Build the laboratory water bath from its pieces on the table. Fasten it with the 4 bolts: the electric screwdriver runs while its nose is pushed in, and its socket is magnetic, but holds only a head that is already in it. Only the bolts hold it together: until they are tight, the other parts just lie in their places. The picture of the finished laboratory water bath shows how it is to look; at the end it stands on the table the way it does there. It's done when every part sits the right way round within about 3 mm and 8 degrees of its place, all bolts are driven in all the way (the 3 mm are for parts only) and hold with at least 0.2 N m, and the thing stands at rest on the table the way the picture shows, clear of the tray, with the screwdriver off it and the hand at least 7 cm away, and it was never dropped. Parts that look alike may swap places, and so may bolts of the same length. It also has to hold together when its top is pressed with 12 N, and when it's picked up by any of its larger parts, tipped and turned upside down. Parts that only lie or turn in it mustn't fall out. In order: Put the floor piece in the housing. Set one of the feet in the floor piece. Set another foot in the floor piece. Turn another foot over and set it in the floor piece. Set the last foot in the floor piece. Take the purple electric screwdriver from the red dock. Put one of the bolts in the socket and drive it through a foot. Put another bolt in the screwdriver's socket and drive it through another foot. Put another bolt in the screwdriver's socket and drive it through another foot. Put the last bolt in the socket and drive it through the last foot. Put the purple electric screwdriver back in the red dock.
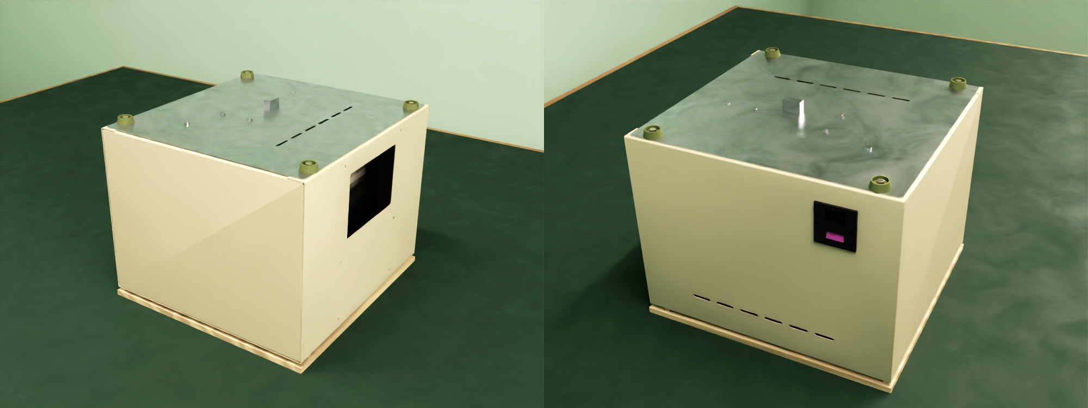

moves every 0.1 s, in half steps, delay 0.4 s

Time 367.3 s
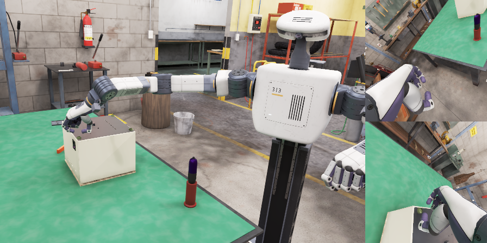C519 R403608511494597522401496488014t517527606i517567608m507544574r490540566l479539560e481567571 L596587390500600501599500515015t518474606i517432608m506456574r490460566l479461559e693569413

R595484458492488497500 L446528559534504520500t499506501i499493500
R601486461494488496500 L448524556534504520500i500498500
R602486460493488494500 L446526559534504519500t499507503i499493503
R605486461491488495500 L444528558533504517500t500503501i500497501
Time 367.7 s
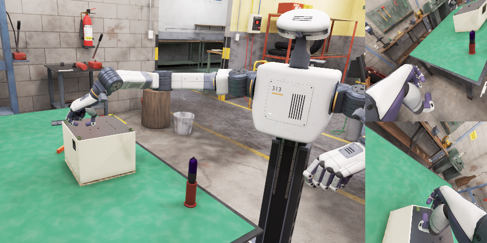C519 R410599508493598519401496484014t517527606i517567608m507544574r490540566l479539560e481564574 L587591399489598516599509513019t517477606i517429608m506456574r490460566l479461559e691573413

R604486459491488495500 L440530559535504516500t499506507i499493507
R598484460494488496500 L439530558535504516500t499503504i499496504
R595484458493488494500 L439532558537504515500t499506508i499494509
R598484455493488494500e493498477 L441532557536504513500t500503505i500497505e456556509
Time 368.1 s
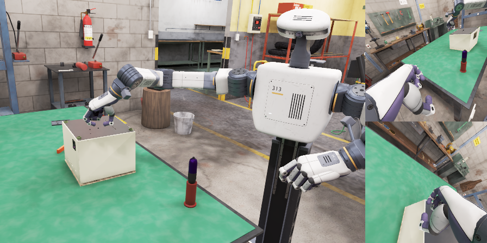C519 R429596500493599514403496476014t517527606i517567608m507544574r490540566l479539560e483563578 L576596411477589539597519513029t516484608i516423609m506456574r490460566l479461559e687582414

R599484457493488494500 L442530554535504511500t500505508i500495509
R602484458495488493500 L442528552537504511500t502503506i501497505
R598484460495488493500 L442528552537504511500t500505505i500495504
R593482457495488493500 L442532559538504508500t501503502i500498501
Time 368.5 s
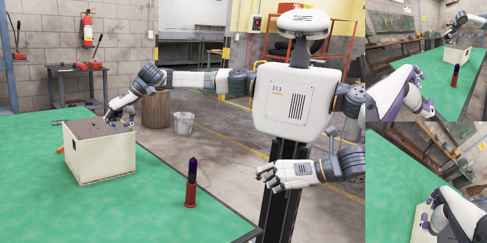C519 R452592491494600507406497467014t517527606i517567608m507544574r490540566l479539560e482563577 L562602426469572562595527516040t515491616i515414618m506456574r490460566l479461559e676596416

R576484464496490495500 L441530561537504506500t500507501i500494501
R557490474496494495500 L440528564537504506500t500503501i500499501
R534496488498496496500 L442526563536504504500t499507501i500494501e444550543
R514498497499498498500 L442528563536504504500t499503500i500498500
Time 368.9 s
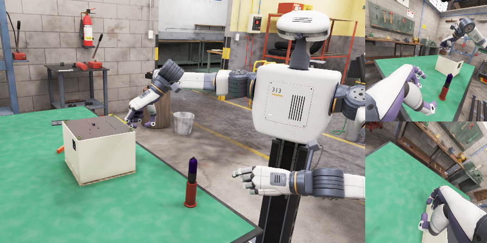C519 R470589483497600503408498460014t517527606i517567608m507544574r490540566l479539560e481563571 L552607436467554577594529520047t516495623i515410624m506456574r490460566l479461559e669605419

L443530560538504502500t499507500i500494500
L443530560538504502500t500504500i500497500
L444528558537502500500t500506499i500493499
L442528559537502500500t500501500i500499500e440532559
